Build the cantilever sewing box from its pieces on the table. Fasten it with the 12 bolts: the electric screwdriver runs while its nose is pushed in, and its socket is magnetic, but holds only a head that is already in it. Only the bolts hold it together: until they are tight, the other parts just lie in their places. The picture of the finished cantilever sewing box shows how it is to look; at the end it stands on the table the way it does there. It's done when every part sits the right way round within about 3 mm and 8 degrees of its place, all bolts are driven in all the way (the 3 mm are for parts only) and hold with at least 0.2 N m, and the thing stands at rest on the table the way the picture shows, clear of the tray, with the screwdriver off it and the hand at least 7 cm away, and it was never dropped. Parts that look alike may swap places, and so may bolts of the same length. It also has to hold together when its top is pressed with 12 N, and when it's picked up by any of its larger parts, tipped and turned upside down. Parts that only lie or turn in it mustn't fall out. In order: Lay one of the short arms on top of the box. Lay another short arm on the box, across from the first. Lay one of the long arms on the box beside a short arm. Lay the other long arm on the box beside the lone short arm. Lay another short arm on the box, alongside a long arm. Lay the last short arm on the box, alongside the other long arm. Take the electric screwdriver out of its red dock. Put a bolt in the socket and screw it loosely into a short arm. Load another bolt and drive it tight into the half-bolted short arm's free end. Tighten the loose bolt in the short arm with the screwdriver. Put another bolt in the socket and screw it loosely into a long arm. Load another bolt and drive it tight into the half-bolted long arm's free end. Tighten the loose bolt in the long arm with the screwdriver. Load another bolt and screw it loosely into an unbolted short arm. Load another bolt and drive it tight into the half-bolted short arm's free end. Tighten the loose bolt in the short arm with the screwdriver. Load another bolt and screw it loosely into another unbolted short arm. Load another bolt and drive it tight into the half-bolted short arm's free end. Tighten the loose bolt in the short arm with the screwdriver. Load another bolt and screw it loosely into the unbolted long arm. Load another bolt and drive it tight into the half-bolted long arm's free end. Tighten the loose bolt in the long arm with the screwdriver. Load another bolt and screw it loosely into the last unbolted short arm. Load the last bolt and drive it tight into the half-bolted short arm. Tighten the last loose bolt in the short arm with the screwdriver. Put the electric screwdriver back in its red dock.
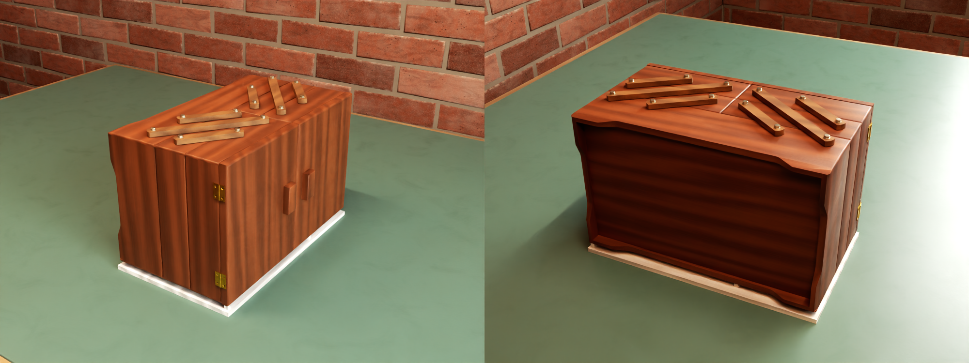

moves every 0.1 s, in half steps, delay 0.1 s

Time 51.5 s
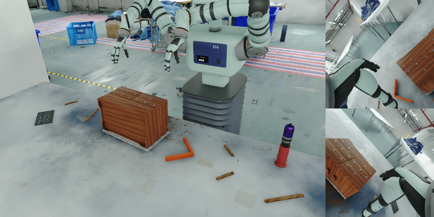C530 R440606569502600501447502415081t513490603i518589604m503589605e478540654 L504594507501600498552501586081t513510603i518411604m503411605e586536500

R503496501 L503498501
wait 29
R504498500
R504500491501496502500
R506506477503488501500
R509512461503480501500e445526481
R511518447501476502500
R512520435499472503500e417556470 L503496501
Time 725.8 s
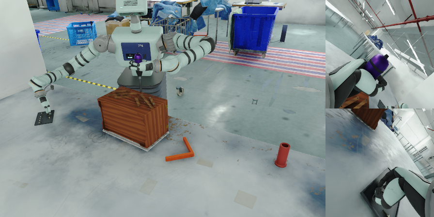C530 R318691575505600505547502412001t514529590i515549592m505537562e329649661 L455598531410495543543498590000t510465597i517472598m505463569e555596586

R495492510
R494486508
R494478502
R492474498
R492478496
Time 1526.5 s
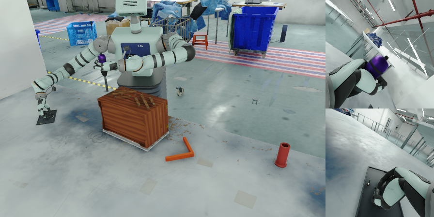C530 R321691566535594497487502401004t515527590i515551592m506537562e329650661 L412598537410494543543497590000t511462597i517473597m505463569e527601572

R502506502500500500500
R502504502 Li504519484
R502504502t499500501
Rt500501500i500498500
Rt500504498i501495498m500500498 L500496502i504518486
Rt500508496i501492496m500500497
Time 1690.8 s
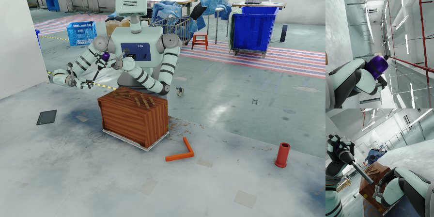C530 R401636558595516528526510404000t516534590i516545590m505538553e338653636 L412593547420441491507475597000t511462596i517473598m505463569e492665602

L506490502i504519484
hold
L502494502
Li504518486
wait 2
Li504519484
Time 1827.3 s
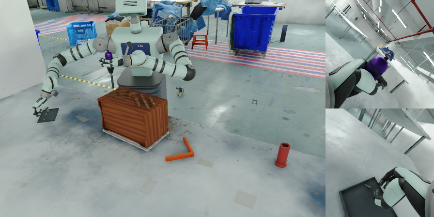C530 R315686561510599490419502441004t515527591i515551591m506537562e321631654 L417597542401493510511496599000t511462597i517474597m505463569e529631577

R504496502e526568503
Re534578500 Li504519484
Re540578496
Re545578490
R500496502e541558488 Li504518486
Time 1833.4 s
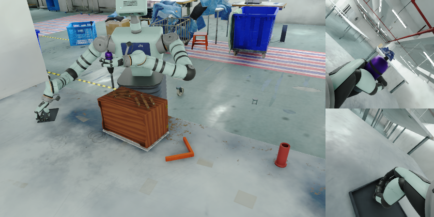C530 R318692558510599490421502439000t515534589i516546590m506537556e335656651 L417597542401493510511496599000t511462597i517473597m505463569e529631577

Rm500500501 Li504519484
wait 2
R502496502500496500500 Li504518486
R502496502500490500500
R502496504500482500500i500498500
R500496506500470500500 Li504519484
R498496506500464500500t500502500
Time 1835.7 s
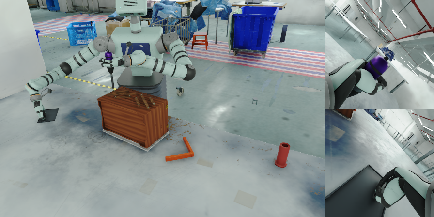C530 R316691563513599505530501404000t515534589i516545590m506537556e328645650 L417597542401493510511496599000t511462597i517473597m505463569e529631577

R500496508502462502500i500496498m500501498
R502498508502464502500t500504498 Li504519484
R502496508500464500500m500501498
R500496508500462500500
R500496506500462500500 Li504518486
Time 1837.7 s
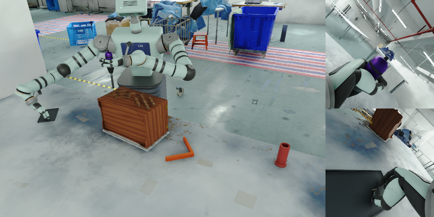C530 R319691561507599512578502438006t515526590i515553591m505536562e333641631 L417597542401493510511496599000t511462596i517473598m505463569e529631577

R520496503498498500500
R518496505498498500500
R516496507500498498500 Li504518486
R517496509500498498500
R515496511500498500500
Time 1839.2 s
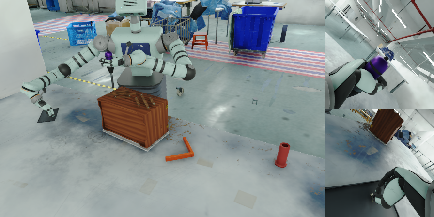C530 R326690563507599512580502439000t515532588i516548589m505536558e331643637 L417597542401493510511496599000t511462597i517474597m505463569e529631577

Rm500500497
hold
Rt500495502i499505502m500500505 Li504519484
hold
hold
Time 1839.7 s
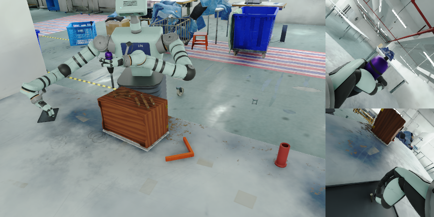C530 R326689563507599512580502439000t515530590i515550591m505536560e331643637 L417597542401493510511496599000t511462597i517473597m505463569e529631577

Li504518486
Rm500501501
hold
Rm500500501 Li504519484
R502492500
R500486498
R496482492 Li504518486
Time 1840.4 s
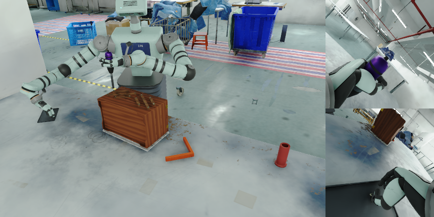C530 R326689563507599512580502439004t515528590i515552592m505536562e331642636 L417597542401493510511496599000t511462597i517474597m505463569e529631577

R491482488
R493486490
R496490494 Li504519484
hold
hold
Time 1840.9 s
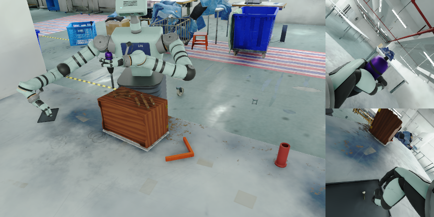C530 R323686560507599512580502439004t515528590i515552592m505536562e332640632 L417598542401493510511496599000t511462597i517473598m505463569e529631577

Li504518486
hold
hold
Li504519484
hold
hold
Li504518486
hold
hold
Li504519484
hold
hold
Li504518486
hold
hold
Li504519484
hold
hold
Li504518486
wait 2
Li504519484
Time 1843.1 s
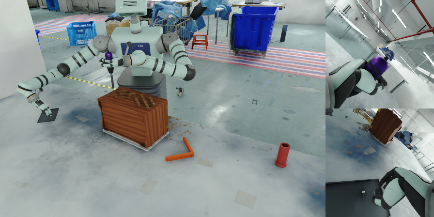C530 R323686560507599512580502439004t515528590i515552592m505536562e332640633 L417597542401493510511496599000t511462597i517473598m505463569e529631577

hold
hold
Li504518486
hold
hold
Li504519484
hold
hold
Li504518486
hold
hold
Li504519484
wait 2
Li504518486
hold
R500496504500504500500
R498494506500510498500 Li504519484
R498492508502518496500
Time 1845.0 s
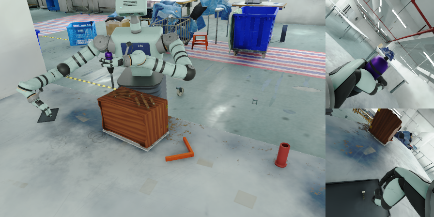C530 R323686560508599512578502438004t515528590i515552592m505536562e331640634 L417598542401493510511496599000t511462596i517473598m505463569e529631577

R497490510504526494500
R495490510504530492500 Li504518486
R493492510504532492500
R493490512504534492500
R493490514504534492500 Li504519484
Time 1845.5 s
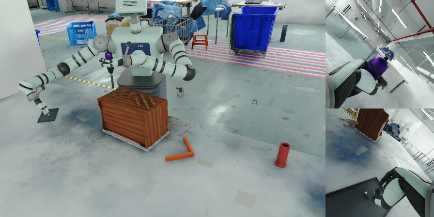C530 R321685563517598513559500419004t515528590i515552592m505536562e328641642 L417597542401493510511496599000t511462597i517473598m505463569e529631577

R493492514504534492500
R491492515504534492500
R491494515504534492500 Li504518486
R493494514504534492500
R495500512504530494500
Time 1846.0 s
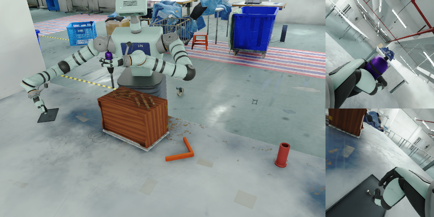C530 R319684566529595509529500404004t515528590i515552592m505536562e326641653 L417597542401493510511496599000t511462597i517473598m505463569e529631577

R497506510504526494500 Li504519484
R498508508502518496500
R498508506502510498500
R500504504 Li504518486
hold
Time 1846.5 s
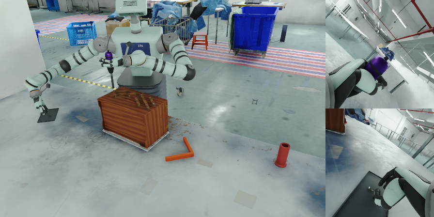C530 R318686568534594506512502401004t515528590i515552592m505536562e326642656 L417597542401493510511496599000t511462597i517474597m505463569e529631577

hold
Li504519484
hold
hold
Li504518486
hold
hold
Li504519484
hold
hold
Li504518486
hold
hold
Li504519484
hold
hold
Li504518486
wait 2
Li504519484
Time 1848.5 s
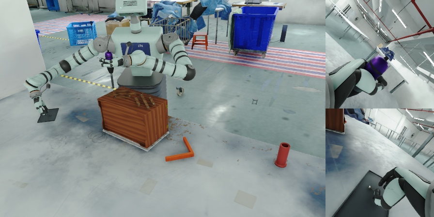C530 R318686568534594506512502401004t515528590i515552592m505536562e326642656 L417597542401493510511496599000t511462597i517473598m505463569e529631577

hold
hold
Li504518486
hold
hold
Li504519484
hold
hold
Li504518486
hold
hold
Li504519484
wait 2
R506498502 Li504518486
R512502501498494500500
R516508503498490500500
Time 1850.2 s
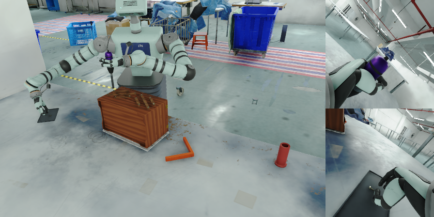C530 R319687568534594506514501401004t515528590i515552592m505536562e326643656 L417597542401493510511496599000t511462597i517473598m505463569e529631577

R516512503500490500500 Li504519484
R516512501500490500500
R510510501
R504508502 Li504518486
R502508502
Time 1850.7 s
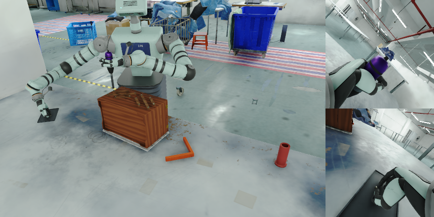C530 R322691568534594508520501402004t515528590i515552592m505536562e327645655 L417597542401493510511496599000t511462597i517473597m505463569e529631577

R502508504
Li504519484
hold
Rt500501500i500499500
Rt500504499i501496499m500500498 Li504518486
Rt500507497i501492497m500500497
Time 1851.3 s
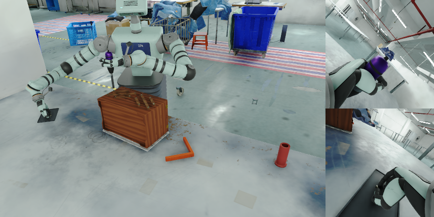C530 R322691568533594508520501402002t515529589i515551591m505536562e328646655 L418597542401493510511496599000t511462597i517474597m505463569e529631577

Rt500507497
Rt500506498i501494498m500500497 Li504519484
Rm500500497
Rt500505499
Ri500495499m500500497 Li504518486
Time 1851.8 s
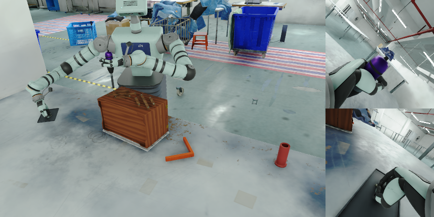C530 R322692568533594508520501402000t516534587i516546589m505536557e328646655 L417597542401493510511496599000t511462597i517474597m505463569e529631577

Rt500505499i501495499
Ri501494498m500500497
Rt500506498 Li504519484
Rm500501498
hold
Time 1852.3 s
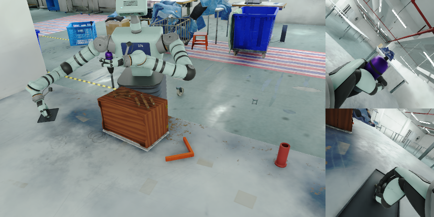C530 R322692568533594508520501402000t515534588i516545590m505537553e328646655 L418597542401493510511496599000t511462597i517474597m505463569e529631577

Rm500501499 Li504518486
Rt501506497
R502502502t501508496i502492496
R502498502t501509495 Li504519484
R502494502i502491495
R504488502t501510495
R504484502 Li504518486
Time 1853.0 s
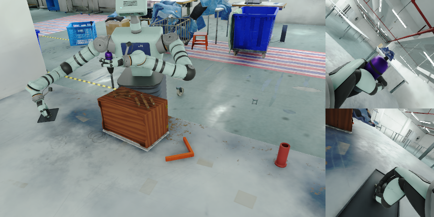C530 R322691568533594508520501402000t515534589i516545590m505538553e327645655 L417598542401493510511496599000t511462597i517474597m505463569e529631577

R502484502
R502486502
Li504519484
hold
hold
Li504518486
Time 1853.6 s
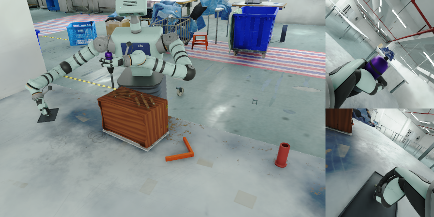C530 R322689568533594508520501402000t515534589i516545591m505538553e327644655 L417597542401493510511496599000t511462597i517473598m505463569e529631577

hold
hold
Li504519484
hold
hold
Li504518486
hold
hold
Li504519484
hold
hold
Li504518486
hold
hold
Li504519484
hold
hold
Li504518486
hold
hold
Li504519484
hold
hold
Li504518486
hold
hold
Li504519484
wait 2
Li504518486
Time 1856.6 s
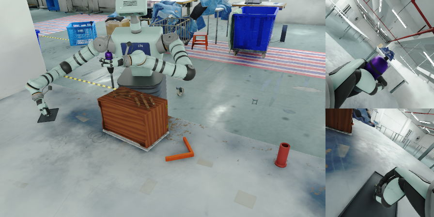C530 R322689568533594508520501402000t515534589i516545591m505538553e327644655 L417597542401493510511496599000t511462597i517473598m505463569e529631577

hold
hold
Li504519484
hold
hold
Li504518486
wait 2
R504492502500500498500 Li504519484
R508488504502500496500
R516482505502500494500
R526474505501502490500 Li504518486
R532468502501502486500
R534464504503500484500
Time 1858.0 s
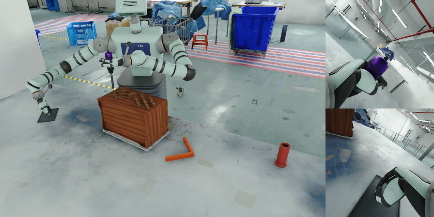C530 R326685568540591509519501402000t515535589i516545591m505538553e326643656 L417597542401493510511496599000t511462597i517473598m505463569e529631577

R534464506503500482500 Li504519484
R536464508503502482500
R538464508503502482500
R538466508503500482500 Li504518486
R538464506503500482500
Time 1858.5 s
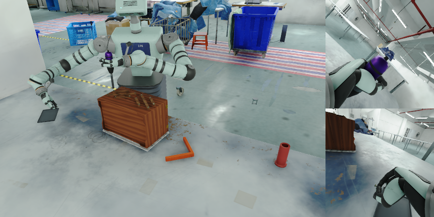C530 R337676569554583511518501402000t515535589i516545591m505538553e325641659 L417597542401493510511496599000t511462597i517474597m505463569e529631577

R536462504503502482500
R536464504501502482500 Li504519484
R538466506501500482500
R538466506503500482500
R536464506503502484500 Li504518486
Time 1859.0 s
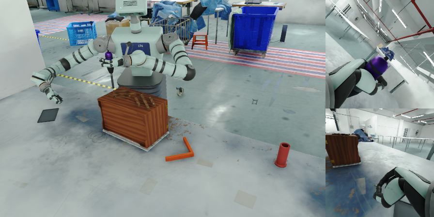C530 R347667570567573513518501402000t515535589i516545591m505538553e324640660 L417597542401493510511496599000t511462597i517474597m505463569e529631577

R536466506503502484500t502509494
R536468506503500484500
R536468506501500482500 Li504519484
R536468504501502484500
R536468506503502484500 L500492506500500502500
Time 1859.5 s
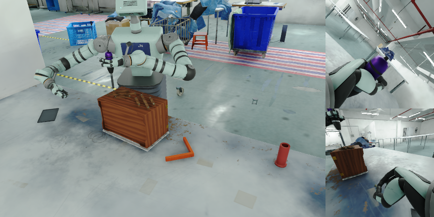C530 R357658571578561514517501401000t515535589i516545591m505538553e324640661 L417597542401493510511496599000t511462597i517473598m505463569e529631577

R534470506503500484500 L497486512502502506500i504518486
R534470506501500484500 L491478523503506512500
R534470506501500484500 L484470535505508518500e462542510
R534470508503500486500 L478464543507510524500i504519484
R532470508503502486500 L475462547508512528500
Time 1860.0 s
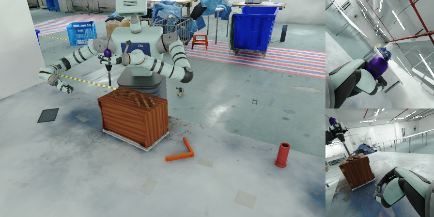C530 R367650573586549515516501401000t515535589i516545591m505538553e324640662 L414592548403481515516494599000t511462596i517473598m505463569e521639579

R532472506501502486500 L473464550508512530500e429560526
R532472506501502484500 L473468548508512530500i504518486
R532472506503500484500 L470474544508512530500
R532472504503500486500 L468480544508512530500
R532472504501502486500 L468490542508512528500i504519484
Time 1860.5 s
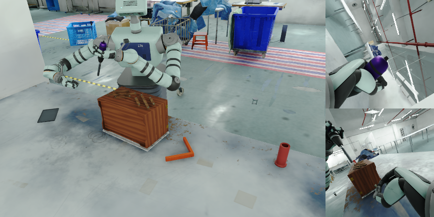C530 R376642574592536515515502401000t515535589i516545591m505538553e325642662 L406584560414454523529493595000t511462597i517473598m505463569e501653588

R532472504501502486500 L470502536507510526500
R530472504501500488500 L473512527507508520500
R528474504501500488500 L481520517505506512500i504518486
R524476505501500488500e508514496 L490520509500504508500
R518482505502500492500 L496514504
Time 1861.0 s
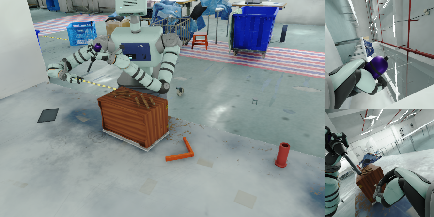C530 R384635574596524514514501401000t515535589i516545591m505538553e326644662 L399587567426438526538494592000t511462597i517473598m505463569e491662599

R512488503 L498506504i504519484
R506492504500500498500
hold
R502498502 Li504518486
hold
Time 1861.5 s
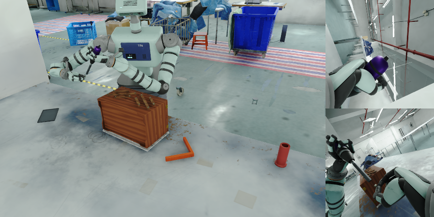C530 R385634575597521515515502401000t515535589i516545591m505538553e326644662 L398589567427437527538495592000t511462597i517474597m505463569e491662600

hold
Li504519484
hold
hold
R502496502 Li504518486
hold
hold
Li504519484
hold
hold
Li504518486
hold
hold
Li504519484
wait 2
Li504518486
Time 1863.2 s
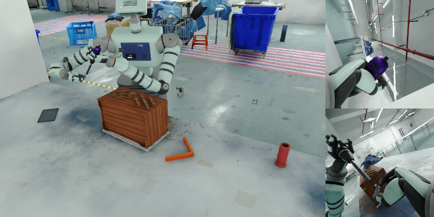C530 R385634575597521515515502401000t515535589i516545591m505538553e326644662 L398589567427437527538495592000t511462597i517473597m505463569e491662600

hold
hold
Li504519484
hold
hold
Li504518486
hold
hold
Li504519484
hold
hold
Li504518486
hold
hold
Li504519484
hold
hold
Li504518486
hold
hold
Li504519484
hold
hold
Li504518486
hold
hold
Li504519484
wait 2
Li504518486
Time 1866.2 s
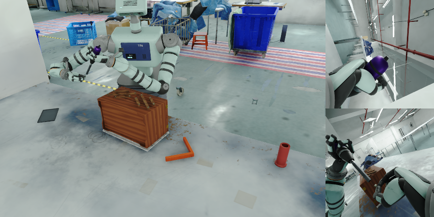C530 R385634575597521515515502401000t515535589i516545591m505538553e326644662 L398589567427437527538495592000t511462597i517473597m505463569e491662600

hold
hold
Li504519484
hold
hold
Li504518486
hold
hold
Li504519484
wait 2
L502496502i504518486
L502498502
L500500502
L496504502i504519484
L496506502
